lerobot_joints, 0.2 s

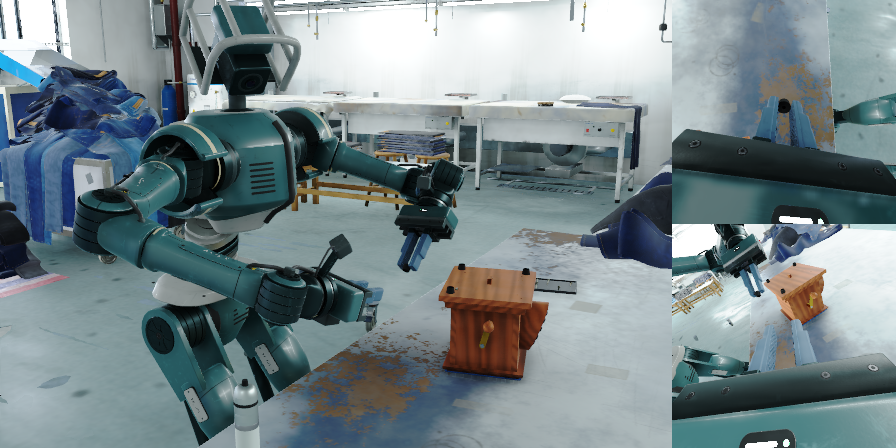R joints 79 73 -96 83 -9 67 -92, 480 -288 251, 17 96 -23, 96 -21 -17, 21. L joints 66 25 -64 95 -85 67 -43, 453 -54 229, -8 -72 -69, -98 19 -8, 16. Torso joints 390. Base. Camera 946 -1248 623, -46 85 -24, 88 47 -2
{"right_j1.pos": 79.4, "right_j2.pos": 72.9, "right_j3.pos": -95.9, "right_j4.pos": 82.9, "right_j5.pos": -8.9, "right_j6.pos": 67.2, "right_j7.pos": -92.4, "right_grip.pos": 19, "left_j1.pos": 66.1, "left_j2.pos": 25.0, "left_j3.pos": -64.1, "left_j4.pos": 94.9, "left_j5.pos": -84.7, "left_j6.pos": 67.4, "left_j7.pos": -42.7, "left_grip.pos": 14, "t1.pos": 390.5, "forward.pos": 0.0, "left.pos": 0.0, "turn_left.pos": 0.0}

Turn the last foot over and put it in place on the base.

{"right_j1.pos": 74.4, "right_j2.pos": 66.3, "right_j3.pos": -97.2, "right_j4.pos": 82.1, "right_j5.pos": 7.0, "right_j6.pos": 68.1, "right_j7.pos": -107.2, "right_grip.pos": 19, "left_j1.pos": 64.4, "left_j2.pos": 28.6, "left_j3.pos": -57.3, "left_j4.pos": 95.0, "left_j5.pos": -78.1, "left_j6.pos": 64.6, "left_j7.pos": -42.1, "left_grip.pos": 13, "t1.pos": 385.0, "forward.pos": 0.0, "left.pos": -0.1, "turn_left.pos": 0.0}
